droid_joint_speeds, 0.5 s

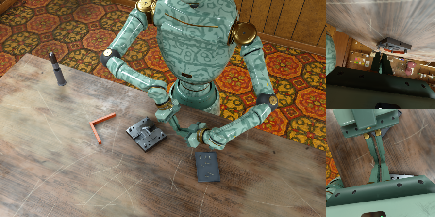R joints 88 13 -85 91 97 -74 20, 508 89 102, 10 47 -88, 98 -21 0, 6. L joints 59 40 -54 83 142 -86 126, 512 109 84, -18 -86 -48, 98 -20 0, 7. Torso joints 242. Base. Camera 1304 407 1279, -57 -27 -77, -41 91 -2

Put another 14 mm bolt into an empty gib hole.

[-0.06, 0.39, -0.06, 0.42, -0.27, 0.05, 0.41, 1.00, 0.20, 0.15, -0.07, 0.21, -0.50, -0.14, -0.13, 0.92, 0.000, 0.000, 0.000, 0.000]
